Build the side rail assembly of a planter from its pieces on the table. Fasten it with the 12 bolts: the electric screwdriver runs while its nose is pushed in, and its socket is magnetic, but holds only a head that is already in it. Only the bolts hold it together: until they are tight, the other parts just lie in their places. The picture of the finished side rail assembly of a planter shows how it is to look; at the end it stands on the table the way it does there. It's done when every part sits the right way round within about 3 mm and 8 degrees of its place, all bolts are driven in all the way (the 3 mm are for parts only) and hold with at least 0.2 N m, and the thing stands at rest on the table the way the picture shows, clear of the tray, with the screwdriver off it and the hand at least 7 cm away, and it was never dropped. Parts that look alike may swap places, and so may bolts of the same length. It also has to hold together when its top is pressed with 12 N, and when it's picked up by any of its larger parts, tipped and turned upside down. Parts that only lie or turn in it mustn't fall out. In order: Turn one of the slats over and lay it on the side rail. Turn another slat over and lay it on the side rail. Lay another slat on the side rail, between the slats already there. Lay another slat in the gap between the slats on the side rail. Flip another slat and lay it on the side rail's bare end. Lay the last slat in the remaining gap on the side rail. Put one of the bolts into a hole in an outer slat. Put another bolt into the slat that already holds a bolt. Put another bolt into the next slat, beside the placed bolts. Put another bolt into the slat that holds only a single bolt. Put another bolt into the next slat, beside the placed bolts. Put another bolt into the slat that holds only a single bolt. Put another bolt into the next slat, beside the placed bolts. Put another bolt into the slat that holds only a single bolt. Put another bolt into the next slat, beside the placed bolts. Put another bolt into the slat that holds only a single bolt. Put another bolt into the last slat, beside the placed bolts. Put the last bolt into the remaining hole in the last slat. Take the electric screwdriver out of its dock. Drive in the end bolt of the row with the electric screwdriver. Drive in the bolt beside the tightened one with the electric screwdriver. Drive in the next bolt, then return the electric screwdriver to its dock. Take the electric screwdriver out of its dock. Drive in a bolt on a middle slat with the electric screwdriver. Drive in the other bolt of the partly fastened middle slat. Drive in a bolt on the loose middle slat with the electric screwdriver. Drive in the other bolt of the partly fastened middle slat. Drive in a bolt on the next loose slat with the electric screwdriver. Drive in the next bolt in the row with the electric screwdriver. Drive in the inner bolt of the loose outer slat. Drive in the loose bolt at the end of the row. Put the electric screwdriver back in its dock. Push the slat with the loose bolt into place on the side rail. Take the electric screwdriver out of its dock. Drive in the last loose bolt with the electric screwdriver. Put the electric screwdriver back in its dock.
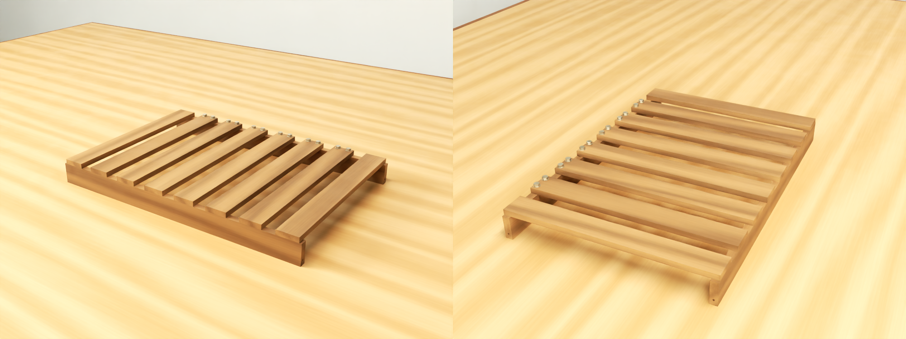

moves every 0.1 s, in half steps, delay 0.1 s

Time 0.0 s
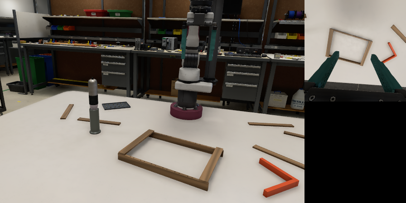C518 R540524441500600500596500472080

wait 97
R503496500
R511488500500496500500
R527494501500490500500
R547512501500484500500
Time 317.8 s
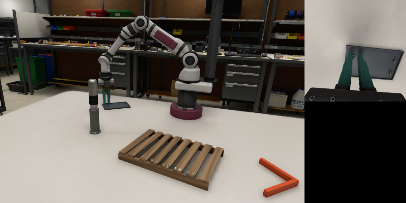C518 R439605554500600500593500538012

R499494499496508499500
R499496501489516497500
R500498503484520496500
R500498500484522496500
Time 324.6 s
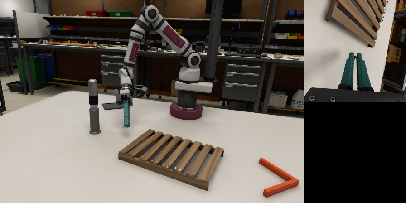C518 R483593445515563424469430436006

R540492405489522439500
R538494409493520438500
R537496413495516436500
R535498412499514435500
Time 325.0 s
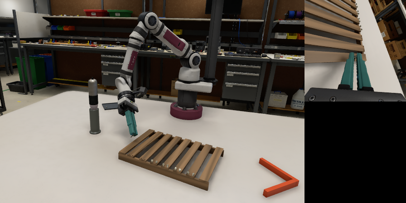C518 R490592428529552420436448443006

R534500413502512438500
R530502423505510443500
R524504437506506450500
R520506447505504457500
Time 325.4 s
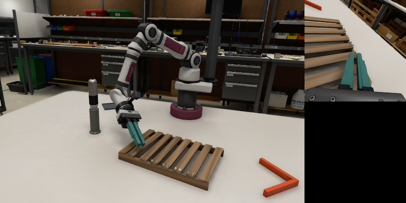C518 R497593411544540419417483447006

R518510459505504469500
R511512474504502482500
R503514486500502492500
hold
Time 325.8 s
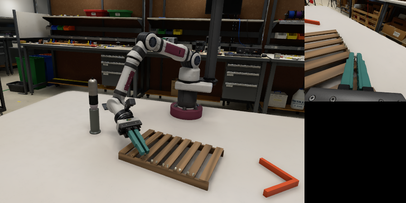C518 R499596405549535420415499448006

hold
R500500500
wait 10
R500502500
R500506500
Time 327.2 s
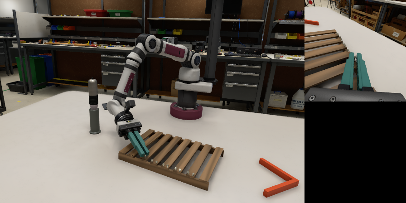C518 R499596405548534419415498448006

R501506501
R501504501
hold
hold
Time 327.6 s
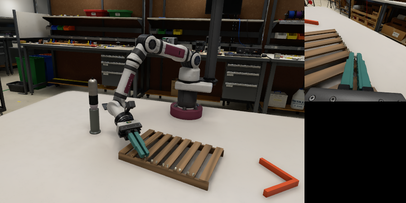C518 R499597405548534419414498448006

hold
hold
hold
hold
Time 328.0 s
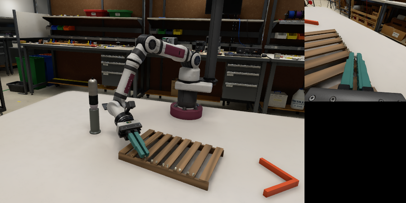C518 R499597405548534419414498448006

hold
hold
R501502501
R501500501
R501498501
